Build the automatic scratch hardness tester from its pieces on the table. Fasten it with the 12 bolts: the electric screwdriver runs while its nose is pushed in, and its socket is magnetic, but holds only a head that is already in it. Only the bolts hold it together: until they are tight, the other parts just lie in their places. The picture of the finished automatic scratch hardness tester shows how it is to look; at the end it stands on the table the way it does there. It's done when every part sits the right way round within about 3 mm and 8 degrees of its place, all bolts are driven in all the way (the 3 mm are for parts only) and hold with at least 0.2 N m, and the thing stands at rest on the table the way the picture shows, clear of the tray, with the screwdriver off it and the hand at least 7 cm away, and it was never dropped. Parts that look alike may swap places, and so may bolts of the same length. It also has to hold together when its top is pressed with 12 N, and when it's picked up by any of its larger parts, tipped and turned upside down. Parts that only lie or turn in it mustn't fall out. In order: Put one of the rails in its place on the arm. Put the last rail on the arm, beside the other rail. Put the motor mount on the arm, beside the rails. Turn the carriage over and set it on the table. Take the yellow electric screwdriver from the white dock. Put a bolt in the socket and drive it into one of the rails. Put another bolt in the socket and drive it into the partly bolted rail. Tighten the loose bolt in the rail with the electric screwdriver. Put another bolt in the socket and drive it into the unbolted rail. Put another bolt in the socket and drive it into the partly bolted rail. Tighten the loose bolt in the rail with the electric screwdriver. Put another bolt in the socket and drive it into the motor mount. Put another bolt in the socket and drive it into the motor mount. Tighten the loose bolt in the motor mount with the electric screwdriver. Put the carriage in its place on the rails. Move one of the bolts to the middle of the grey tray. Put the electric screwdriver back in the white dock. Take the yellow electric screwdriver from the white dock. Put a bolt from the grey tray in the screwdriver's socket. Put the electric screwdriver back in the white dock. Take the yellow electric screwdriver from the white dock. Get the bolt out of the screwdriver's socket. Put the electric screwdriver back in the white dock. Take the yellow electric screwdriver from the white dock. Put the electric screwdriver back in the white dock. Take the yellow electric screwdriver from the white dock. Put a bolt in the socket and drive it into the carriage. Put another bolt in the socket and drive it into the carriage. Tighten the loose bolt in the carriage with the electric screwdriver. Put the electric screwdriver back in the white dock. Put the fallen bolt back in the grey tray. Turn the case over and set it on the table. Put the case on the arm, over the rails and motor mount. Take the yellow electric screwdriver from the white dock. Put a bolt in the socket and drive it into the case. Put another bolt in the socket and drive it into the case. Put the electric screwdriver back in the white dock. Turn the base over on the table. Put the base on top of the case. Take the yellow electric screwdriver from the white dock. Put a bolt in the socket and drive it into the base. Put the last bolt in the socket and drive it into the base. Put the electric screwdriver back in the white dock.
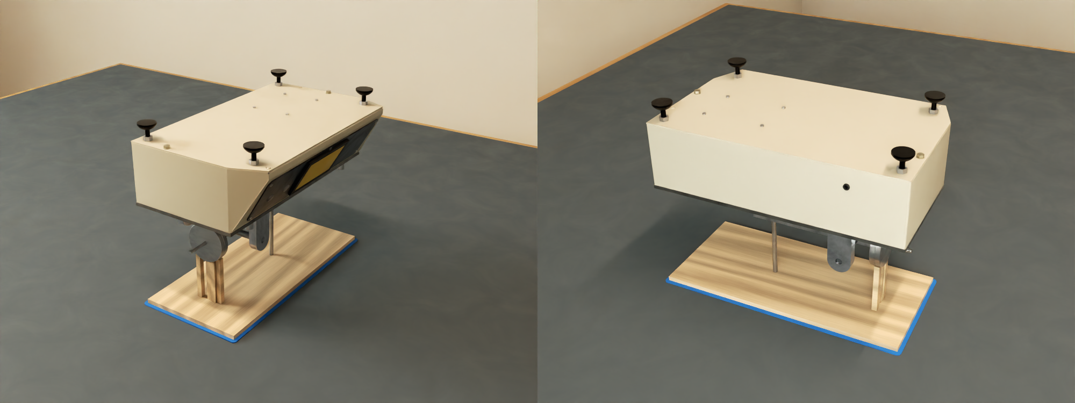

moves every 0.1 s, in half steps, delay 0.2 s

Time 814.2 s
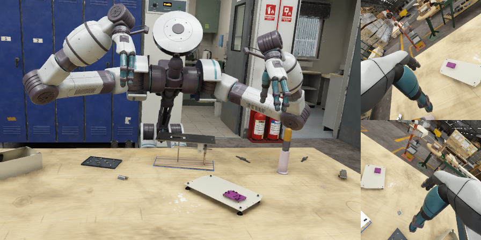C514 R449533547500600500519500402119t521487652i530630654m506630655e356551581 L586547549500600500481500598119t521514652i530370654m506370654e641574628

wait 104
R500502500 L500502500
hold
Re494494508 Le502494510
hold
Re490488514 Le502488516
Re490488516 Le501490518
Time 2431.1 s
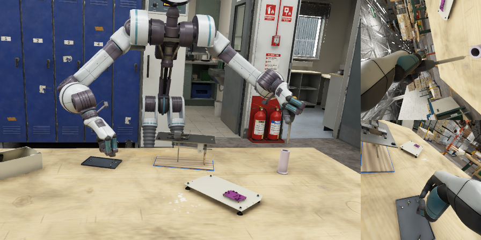C514 R429616565510599508567500426000t524546633i527571635m509555593e355568679 L632558571582540459543506590000t584382598i531447600m508452578e629555724

hold
hold
hold
hold
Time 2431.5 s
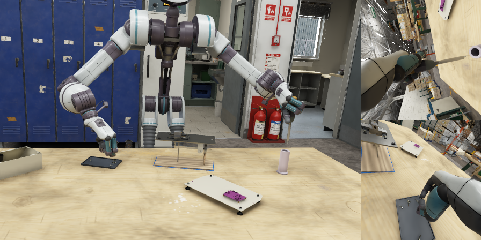C514 R429616565510599508567500426000t524546633i527571635m509555593e355568679 L632558571582540459543506590000t584382598i531447600m508452578e629555724

hold
hold
hold
hold
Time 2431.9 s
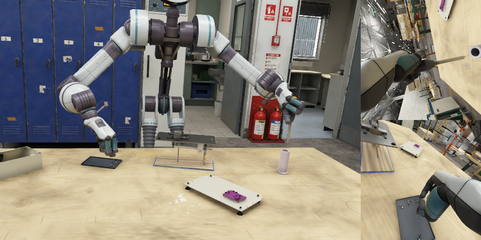C514 R429616565510599508567500426000t524546633i527571635m509555593e355568679 L632558571582540459543506590000t584382598i531447600m508452578e629555724

hold
hold
hold
hold
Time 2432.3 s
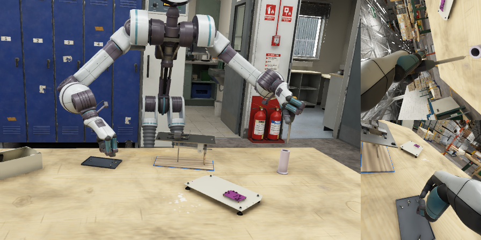C514 R429616565510599508567500426000t524546633i527571635m509555593e355568679 L632558571582540459543506590000t584382598i531447600m508452578e629555724

hold
hold
hold
hold
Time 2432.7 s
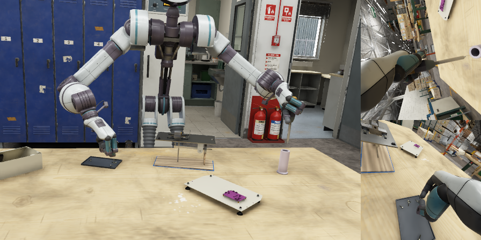C514 R429616565510599508567500426000t524546633i527571635m509555593e355568679 L632558571582540459543506590000t584382598i531447600m508452578e629555724

hold
hold
hold
hold
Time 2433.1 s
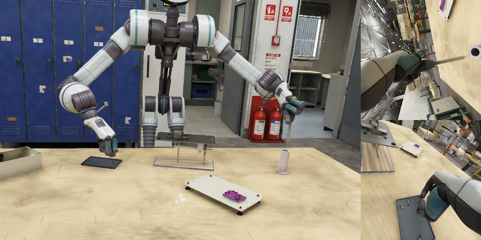C514 R429616565510599508567500426000t524546633i527571635m509555593e355568679 L632558571582540459543506590000t584382598i531447600m508452578e629555724

hold
hold
hold
hold
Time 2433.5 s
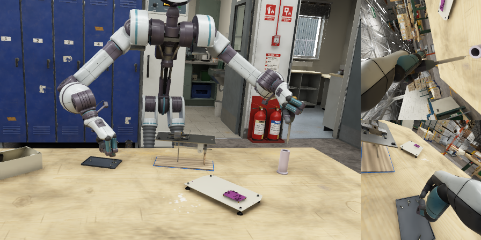C514 R429616565510599508567500426000t524546633i527571635m509555593e355568679 L632558571582540459543506590000t584382598i531447600m508452578e629555724

hold
hold
hold
hold
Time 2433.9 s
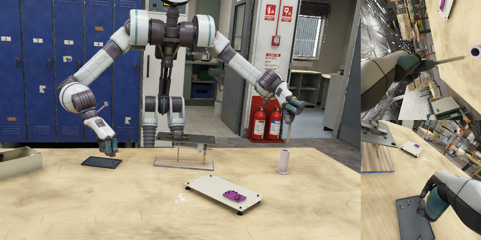C514 R429616565510599508567500426000t524546633i527571635m509555593e355568679 L632558571582540459543506590000t584382598i531447600m508452578e629555724

hold
hold
hold
hold
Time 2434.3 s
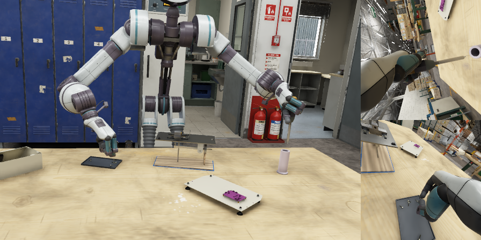C514 R429616565510599508567500426000t524546633i527571635m509555593e355568679 L632558571582540459543506590000t584382598i531447600m508452578e629555724

hold
hold
hold
hold
